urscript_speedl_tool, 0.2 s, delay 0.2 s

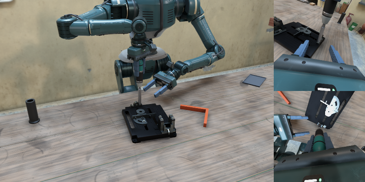R 11 456 1076, 0 100 0, -61 0 -79, 30. L 67 572 1115, -74 35 -57, -61 0 79, 70. Base. Camera 655, 0 45 89, 100 0 0

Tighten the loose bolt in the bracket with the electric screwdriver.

speedl(in_tool([0.000, 0.000, 0.014, 0.00, 0.00, 0.00]), a=5) # right
rq_move(255) # right
speedl(in_tool([0.000, 0.000, 0.000, 0.00, 0.00, 0.00]), a=5) # left
rq_move(93) # left
set_base([0.000, 0.000, 0.00])
